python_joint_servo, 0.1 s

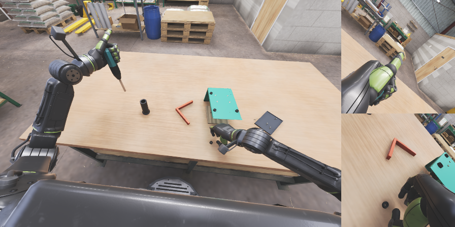R joints 22 63 -52 131 31 -58 40, 363 -193 798, 0 0 -100, 90 44 0, 13, tips 18 27 106, 18 66 107, 6 44 74, -10 40 66, -21 39 59. L joints 26 45 -4 112 59 -44 85, 568 240 1122, 46 -88 -12, -88 -47 2, 0, tips 65 -96 80, 22 -36 65, 5 -34 70, -11 -34 72, -28 -40 76. Torso joints 400. Base. Head 6 54. Camera 95 8 1360, 59 6 -81, 10 -100 0
right.servo_j([0.382, 1.099, -0.906, 2.291, 0.536, -1.006, 0.693])
right.gripper.move(0.013)
right.move_thumb(0.018, 0.027, 0.106)
right.move_index(0.018, 0.066, 0.107)
right.move_middle(0.006, 0.044, 0.074)
right.move_ring(-0.010, 0.040, 0.066)
right.move_little(-0.021, 0.039, 0.059)
left.servo_j([0.457, 0.782, -0.064, 1.963, 1.034, -0.774, 1.476])
left.gripper.move(0.000)
left.move_thumb(0.065, -0.096, 0.080)
left.move_index(0.022, -0.036, 0.065)
left.move_middle(0.005, -0.034, 0.070)
left.move_ring(-0.011, -0.034, 0.072)
left.move_little(-0.028, -0.040, 0.076)
torso.move(0.400)
base.move(0.000, 0.000, 0.000)
head.move(0.099, 0.941)

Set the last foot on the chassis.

right.servo_j([0.362, 1.076, -0.917, 2.268, 0.501, -0.993, 0.695])
right.gripper.move(0.005)
right.move_thumb(0.018, 0.033, 0.104)
right.move_index(0.018, 0.062, 0.105)
right.move_middle(0.006, 0.044, 0.071)
right.move_ring(-0.010, 0.040, 0.063)
right.move_little(-0.020, 0.039, 0.056)
left.servo_j([0.463, 0.787, -0.067, 1.964, 1.034, -0.783, 1.478])
left.move_index(0.022, -0.037, 0.062)
left.move_middle(0.005, -0.036, 0.063)
left.move_ring(-0.011, -0.035, 0.067)
left.move_little(-0.028, -0.040, 0.074)
